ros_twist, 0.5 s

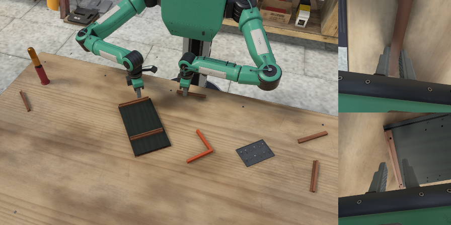R 531 -157 85, 0 2 -100, 81 59 1, 28. L 396 54 22, -1 0 -100, 100 6 -1, 16. Base. Camera 1424 278 1122, -61 -19 -77, -30 95 0

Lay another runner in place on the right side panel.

right_twist: {linear: {x: 0.034, y: 0.022, z: 0.133}, angular: {x: 0.47, y: 0.34, z: -0.66}}
right_gripper: {position: 0.033}
left_twist: {linear: {x: 0.045, y: -0.056, z: 0.134}, angular: {x: -0.04, y: -0.34, z: -0.31}}
left_gripper: {position: 0.000}
cmd_vel: {linear: {x: 0.000, y: 0.000}, angular: {z: 0.000}}
